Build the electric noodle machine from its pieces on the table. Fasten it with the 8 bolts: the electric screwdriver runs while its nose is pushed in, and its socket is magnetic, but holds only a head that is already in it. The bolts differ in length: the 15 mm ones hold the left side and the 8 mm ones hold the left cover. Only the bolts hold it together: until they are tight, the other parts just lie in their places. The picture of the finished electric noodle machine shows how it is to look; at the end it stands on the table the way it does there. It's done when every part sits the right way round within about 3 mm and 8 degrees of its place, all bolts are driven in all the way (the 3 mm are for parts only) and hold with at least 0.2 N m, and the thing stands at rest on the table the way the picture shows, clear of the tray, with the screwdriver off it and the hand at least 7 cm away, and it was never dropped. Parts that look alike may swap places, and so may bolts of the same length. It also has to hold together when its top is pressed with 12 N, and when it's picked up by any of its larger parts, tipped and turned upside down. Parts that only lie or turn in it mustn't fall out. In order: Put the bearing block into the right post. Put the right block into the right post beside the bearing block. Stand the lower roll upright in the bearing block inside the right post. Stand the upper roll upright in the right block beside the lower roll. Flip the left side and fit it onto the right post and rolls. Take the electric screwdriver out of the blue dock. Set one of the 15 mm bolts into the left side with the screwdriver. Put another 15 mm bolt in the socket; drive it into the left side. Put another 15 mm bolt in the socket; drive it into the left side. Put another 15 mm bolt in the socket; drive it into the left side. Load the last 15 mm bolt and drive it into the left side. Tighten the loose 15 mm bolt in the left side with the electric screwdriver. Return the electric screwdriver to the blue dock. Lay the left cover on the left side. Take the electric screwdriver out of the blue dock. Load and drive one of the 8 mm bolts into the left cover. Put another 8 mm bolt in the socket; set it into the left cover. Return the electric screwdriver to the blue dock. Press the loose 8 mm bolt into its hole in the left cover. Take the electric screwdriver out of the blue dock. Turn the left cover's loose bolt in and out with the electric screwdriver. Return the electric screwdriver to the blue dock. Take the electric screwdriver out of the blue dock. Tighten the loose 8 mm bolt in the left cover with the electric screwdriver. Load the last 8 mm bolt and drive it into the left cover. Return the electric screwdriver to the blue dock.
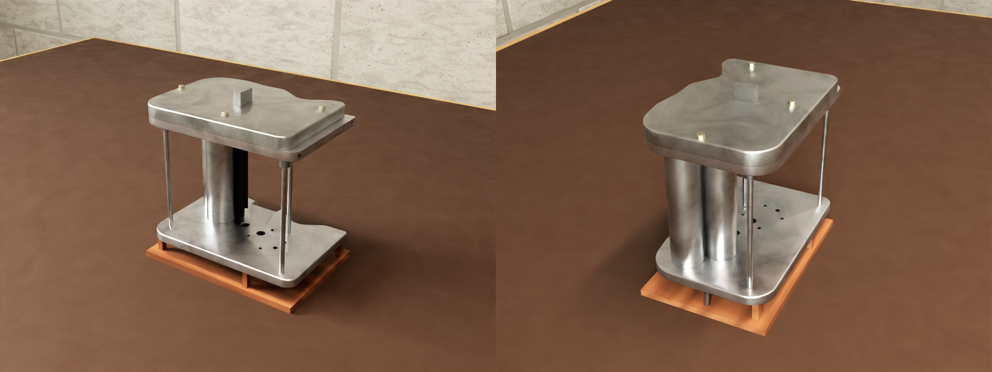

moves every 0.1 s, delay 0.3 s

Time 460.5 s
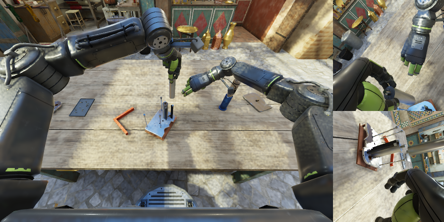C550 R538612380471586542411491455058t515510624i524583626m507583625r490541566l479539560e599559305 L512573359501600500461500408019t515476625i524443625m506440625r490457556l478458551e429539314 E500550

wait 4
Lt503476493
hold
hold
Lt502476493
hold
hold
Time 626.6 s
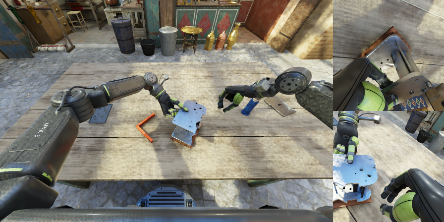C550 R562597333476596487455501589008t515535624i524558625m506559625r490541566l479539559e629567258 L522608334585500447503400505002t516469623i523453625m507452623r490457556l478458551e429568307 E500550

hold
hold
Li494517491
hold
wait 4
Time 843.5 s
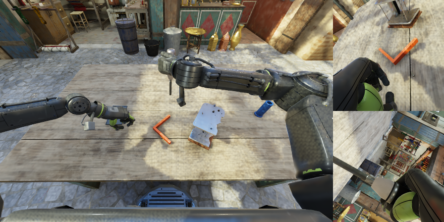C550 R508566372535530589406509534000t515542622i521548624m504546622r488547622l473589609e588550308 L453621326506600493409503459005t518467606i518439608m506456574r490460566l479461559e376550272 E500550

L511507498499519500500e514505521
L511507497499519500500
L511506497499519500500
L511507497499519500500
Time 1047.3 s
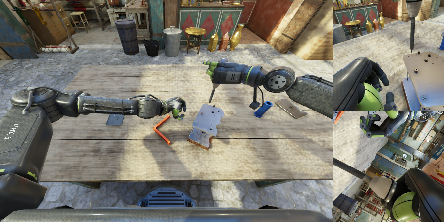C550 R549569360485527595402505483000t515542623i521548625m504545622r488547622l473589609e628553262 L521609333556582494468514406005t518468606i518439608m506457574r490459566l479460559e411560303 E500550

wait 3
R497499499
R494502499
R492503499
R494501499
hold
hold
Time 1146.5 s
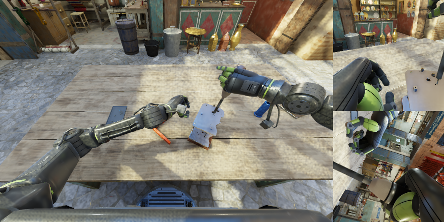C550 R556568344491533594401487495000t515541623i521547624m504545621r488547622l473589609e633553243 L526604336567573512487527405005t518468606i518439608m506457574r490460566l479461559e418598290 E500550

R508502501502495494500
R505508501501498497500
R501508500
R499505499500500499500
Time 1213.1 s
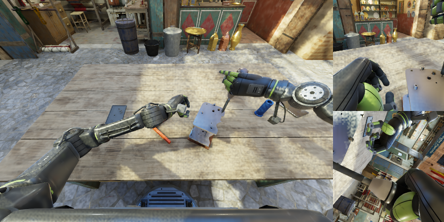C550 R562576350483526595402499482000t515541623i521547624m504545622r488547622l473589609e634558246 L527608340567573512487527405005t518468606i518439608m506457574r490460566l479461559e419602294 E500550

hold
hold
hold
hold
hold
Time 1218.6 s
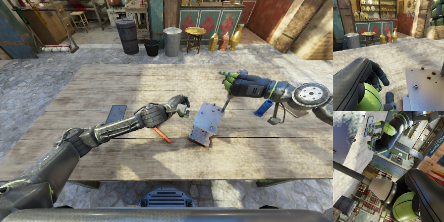C550 R562576350483526595402499483000t515541623i521547624m504545622r488547622l473589609e634558246 L527608340567573512487527405005t518468606i518439608m506457574r490460566l479461559e420602294 E500550

hold
hold
hold
hold
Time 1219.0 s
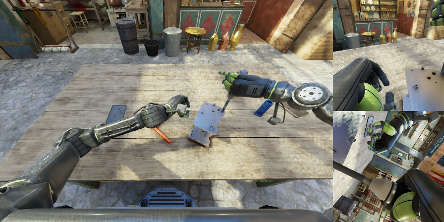C550 R562576350483526595402499483000t515541623i521547624m504545622r488547622l473589609e634558246 L527608340567573512487527405005t518468606i518439608m506457574r490460566l479461559e420602294 E500550

hold
hold
hold
hold
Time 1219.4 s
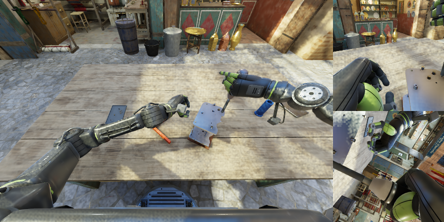C550 R562576350483526595402499483000t515541623i521547624m504545622r488547622l473589609e634558246 L527608340567573512487527405005t518468606i518439608m506457574r490460566l479461559e420602294 E500550

hold
hold
hold
hold
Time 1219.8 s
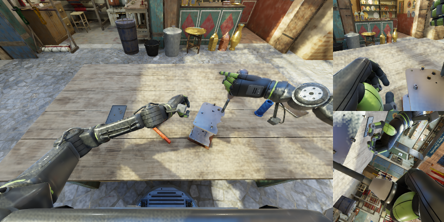C550 R562576350483526595402499483000t515541623i521547624m504545622r488547622l473589609e634558246 L527608340567573512487527405005t518468606i518439608m506457574r490460566l479461559e420602294 E500550

hold
hold
hold
hold
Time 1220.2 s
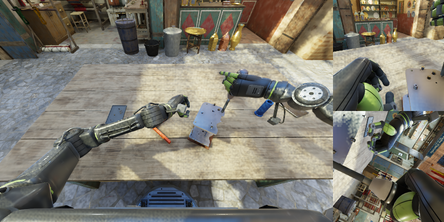C550 R562576350483526595402499483000t515541623i521547624m504545622r488547622l473589609e634558246 L527608340567573512487527405005t518468606i518439608m506457574r490460566l479461559e420602294 E500550

hold
hold
hold
hold
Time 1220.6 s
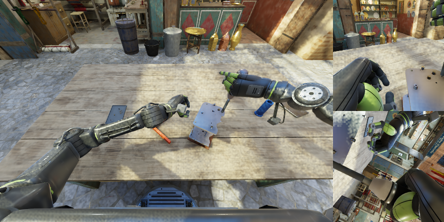C550 R562576350483526595402499483000t515541623i521547624m504545622r488547622l473589609e634558246 L527608340567573512487527405005t518468606i518439608m506457574r490460566l479461559e420602294 E500550

hold
hold
hold
hold
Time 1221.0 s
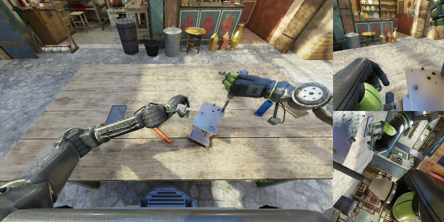C550 R562576350483526595402499483000t515541623i521547624m504545622r488547622l473589609e634558246 L527608340567573512487527405005t518468606i518439608m506457574r490460566l479461559e420602294 E500550

hold
hold
hold
hold
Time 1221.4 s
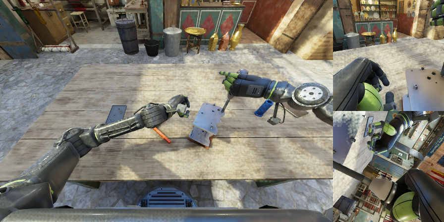C550 R562576350483526595402499483000t515541623i521547624m504545622r488547622l473589609e634558246 L527608340567573512487527405005t518468606i518439608m506457574r490460566l479461559e420602294 E500550

hold
hold
hold
hold
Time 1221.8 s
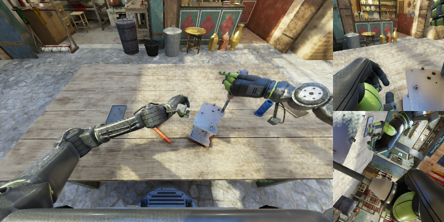C550 R562576350483526595402499483000t515541623i521547624m504545622r488547622l473589609e634558246 L527608340567573512487527405005t518468606i518439608m506457574r490460566l479461559e420602294 E500550

hold
hold
hold
hold
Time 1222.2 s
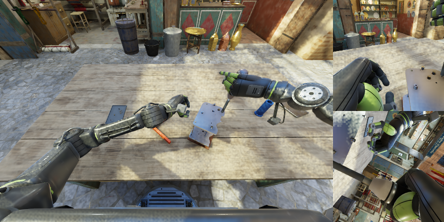C550 R562576350483526595402499483000t515541623i521547624m504545622r488547622l473589609e634558246 L527608340567573512487527405005t518468606i518439608m506457574r490460566l479461559e420602294 E500550

hold
hold
hold
hold
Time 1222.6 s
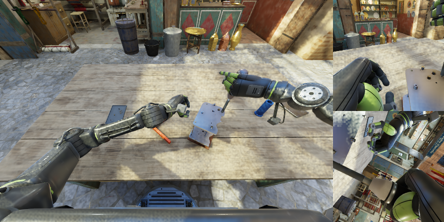C550 R562576350483526595402499483000t515541623i521547624m504545622r488547622l473589609e634558246 L527608340567573512487527405005t518468606i518439608m506457574r490460566l479461559e420602294 E500550

hold
hold
hold
hold
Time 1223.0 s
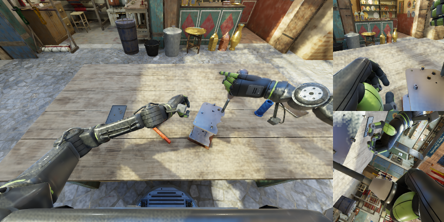C550 R562576350483526595402499483000t515541623i521547624m504545622r488547622l473589609e634558246 L527608340567573512487527405005t518468606i518439608m506457574r490460566l479461559e420602294 E500550

hold
hold
hold
hold
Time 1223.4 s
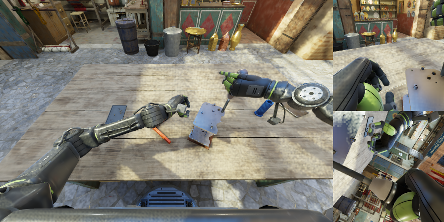C550 R562576350483526595402499483000t515541623i521547624m504545622r488547622l473589609e634558246 L527608340567573512487527405005t518468606i518439608m506457574r490460566l479461559e420602294 E500550

Lt500495500i501505500
R499502499
R499504499 Li500505500
R498504499 Li500505500
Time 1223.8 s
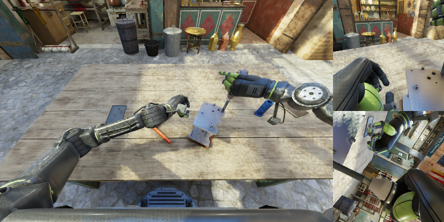C550 R562576350483526595402499483000t515541623i521547624m504545622r488547622l473589609e634558246 L527608340567573512487527405005t518467606i518439608m506457574r490460566l479461559e420602294 E500550

R498504498 Li500505500
R498504498 Lt500499500
R499504499 Lt500498500
R499504499 Lt500496500
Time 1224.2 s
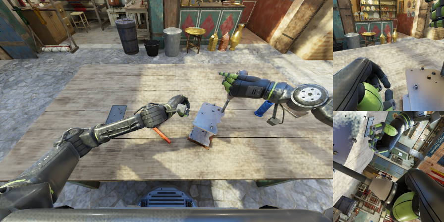C550 R562577350483526595402500483000t515541623i521547624m504545622r488547622l473589609e634558247 L527608340567573512487527405000t518463606i519446608m506456574r490460566l479461559e420602295 E500550

R499505499 Lt500496500
Lt500496500i500501499
R498505500 Lt501499499i501504498r500500499
Lt500497497i501506496m500500497r500500497l500500498
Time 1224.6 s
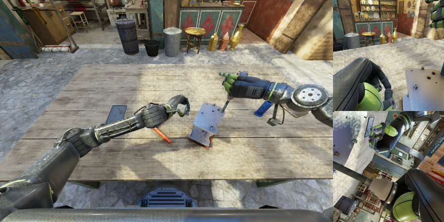C550 R563577350483526595402500483000t515541623i521547624m504545622r488547622l473589609e634558246 L527608340567573512487527405000t517460606i519448608m506456574r490460566l479461559e420602295 E500550

Ll501500497
Li501505497m500500497r500500497
Lt501496498m500500497r500500497l501499497
Lm500500497
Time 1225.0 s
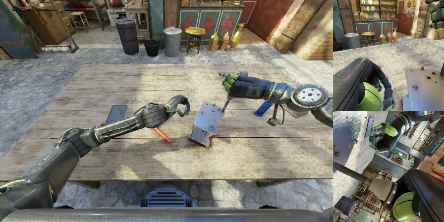C550 R563578350483527595401500483000t515541623i521547624m504545622r488547622l473589609e634558247 L527608340567573512487527405000t518460606i519449607m506456572r490460564l479461558e420602295 E500550

Lm500500497r500500497l500500498
Lm500500497r499500497l500500498
R498505500 Lm500500497l500500498
Lm500500497r500499497l500499498
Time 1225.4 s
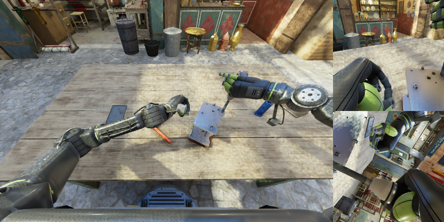C550 R563578350483527595401500483000t515541623i521547624m504545622r488547622l473589609e634558247 L527608340567573512487527405000t517460606i519449607m507456569r491460561l479460555e420602295 E500550

Lm500500497r500499498l500499498
Lm500499498
Lm500499498r500499499l500499499
hold
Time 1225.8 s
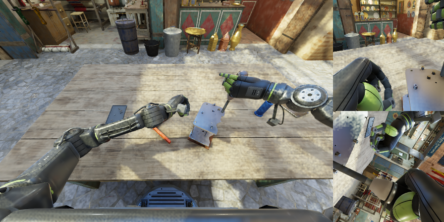C550 R563578350483527595401500483000t515541623i521547624m504545622r488547622l473589609e634558247 L527608340567573512487527405000t518460606i519449607m507456565r490459558l479460552e420602295 E500550

Lr500499499
Lr499499499
Lr499499499
hold
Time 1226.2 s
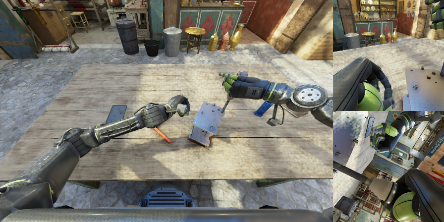C550 R563578350483527595401500483000t515541623i521547624m504545622r488547622l473589609e634558247 L527608340567573512487527405000t518460606i519449607m507455563r490458557l478458551e420602295 E500550

R498504500 Lr500499500
hold
R497504500
hold
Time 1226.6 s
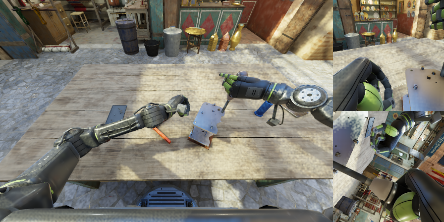C550 R563578350483527595402500483000t515541623i521547624m504545622r488547622l473589609e634558247 L527608340567573512487527405000t518460606i519449607m507455563r490458556l478458551e420602295 E500550

R498504499
hold
hold
R498505500500500500500
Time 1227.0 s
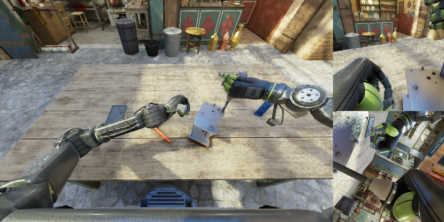C550 R563578350483527595402500483000t515541623i521547624m504545622r488547622l473589609e634558247 L527608340567573512487527405000t518460606i519449607m507455563r490457556l478458551e420602295 E500550

R498505499499500500500
R498505499499500499500t510525488 L494501501499498501500t500498499i500501499m500500502r500501502l500501501
R499505498499499499500 L488502502499496502500t500503500i499494500m500501507r500504504l501502505
R498505498498499499500 L479506504498492504500t500507501i499490501m500500507r500502508
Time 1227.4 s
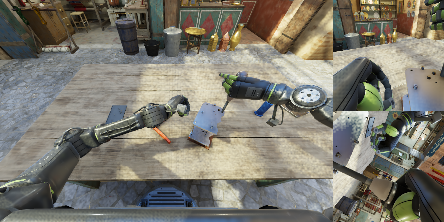C550 R563579350483527595401499483000t515541623i521547624m504545622r488547622l473589609e634558247 L527608340567573512487527405000t518460606i519449607m507455563r490457556l478458551e420602295 E500550

L470509507497489506500m499501509r500501507l501501506
R498505498498500500500 L463511509496487507500e485496495
R499505496498500500500 L458513510495485508500t500502500r500500502l500501502
R499505496498500499500 L456514511495484509500r500500501l500500502
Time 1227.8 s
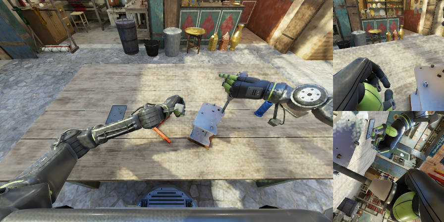C550 R563579350483530594402500483000t515542623i521548624m504545622r488547622l473589609e634558247 L521610342563576516494525403000t517464606i518442608m507456569r490460562l479460556e418602294 E500550

R499505497498500499500 L456516512495484510500r500500501l500500501
R498505497497499499500 L457514512495483509500e490495497
R498505497497499499500 L457513510495483509500
R498505496497500500500 L456512509494484509500
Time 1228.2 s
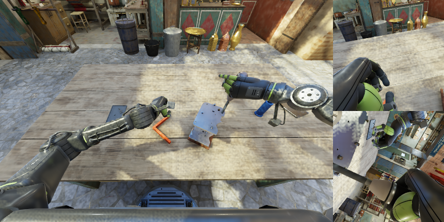C550 R563579350484531594401500483000t515542623i521547624m504545622r488547622l473589609e634558247 L502617346549584523513518403004t517467607i518439608m506457574r490460565l479461559e412601291 E500550

L456513507494484508500
L455514509493484508500e491496498
L455514511492484507500
Ri497475486 L456513513492483506500
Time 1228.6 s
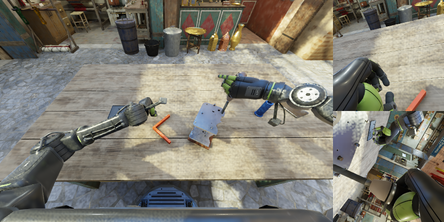C550 R563580350484533593401500483000t514541623i521547624m504545622r488547622l473589609e634558247 L483623351532591525535513407004t517467606i518439608m506457574r490460566l479461560e407600289 E500550

R499505497 L457513513492483505500e496494501
L456513512491484505500
R500506496t510525489 L454512511491484505500
R501506495 L455512511491484505500
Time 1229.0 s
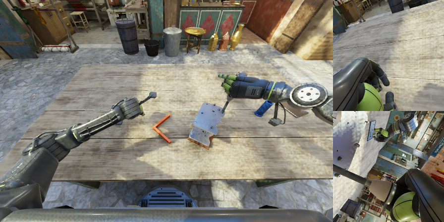C550 R562580350484533593401500483000t515541622i521548625m504545622r488547622l472589609e634558247 L461630357516597519558507419004t517467606i518439608m506457574r490460566l479461560e404597288 E500550

L457511512492484505500
R500507496 L462511511492486505500
Rt509525489 L467511509493488504500e502495506
L476508506496491503500
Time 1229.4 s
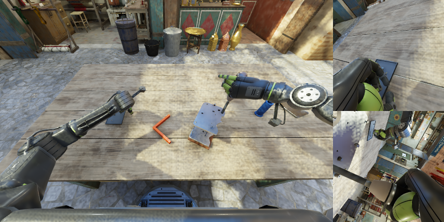C550 R562576350484533593401500484000t515541622i521548625m504545621r488547622l472589609e633555247 L443632362507599510573502432004t517467606i518439608m506457574r490460566l479461560e401592289 E500550

R500506496t504530485i498481491 L484504504497494502500
R500504497501499500500 L493501502
R500502498503499500500
R500500498503500501500t505527487
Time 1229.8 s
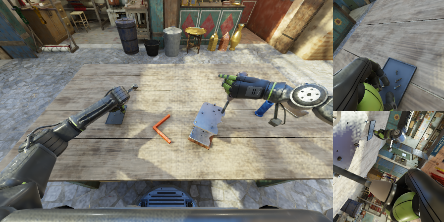C550 R562576350484533593401500484000t515541622i521548625m504545621r488547622l472589609e633554247 L430636365501600502583500444004t517467606i518439608m506457574r490460566l479461560e402591291 E500550

R499498498503500501500
R499499499502500500500t505526487
hold
hold
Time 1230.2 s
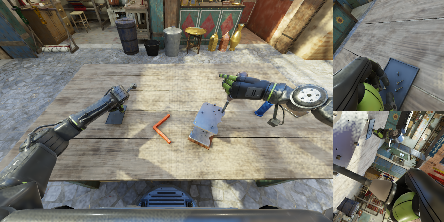C550 R563579350483529594402499483000t515543622i521551626m504546622r488547622l472589609e634558246 L430640365501600501584500446004t517467606i518439608m506457574r490460566l479461560e404594290 E500550

hold
hold
hold
hold
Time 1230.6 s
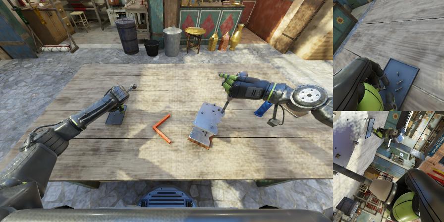C550 R563579350483528594402499483000t515543621i521550626m504546622r488547622l472589609e634558246 L430640365501600501584500446004t517467606i518439608m506457574r490460566l479461560e404594290 E500550

Rt505526488i498478490
hold
hold
hold
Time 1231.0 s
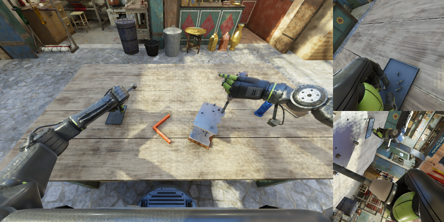C550 R563579350483528594402499483000t515543621i521550626m504546622r488547622l472589609e634558246 L430640365501600501584500446004t517467606i518439608m506457574r490460566l479461560e404594290 E500550

hold
hold
hold
hold
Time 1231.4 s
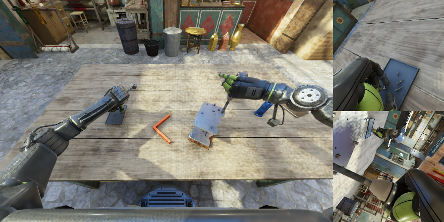C550 R563579350483528594401499483000t515543622i521550625m504546622r488547622l472589609e634558246 L430640365501600501584500446004t517467606i518439608m506457574r490460566l479461560e404594290 E500550

hold
hold
hold
hold
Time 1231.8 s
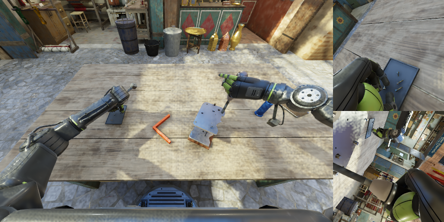C550 R563579350483528594402499483000t515543622i521550625m504546622r488547622l472589609e634558246 L430640365501600501584500446004t517467606i518439608m506457574r490460566l479461560e404594290 E500550

hold
hold
Rt505526488
hold
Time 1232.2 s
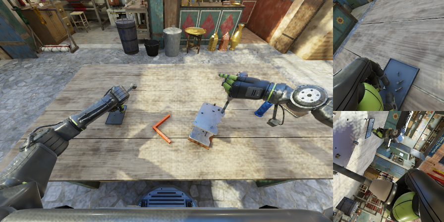C550 R563579350483528594402499483000t515543622i521550625m504546622r488547622l472589609e634558246 L430640365501600501584500446004t517467606i518439608m506457574r490460566l479461560e404594290 E500550

hold
hold
hold
Ri497478489
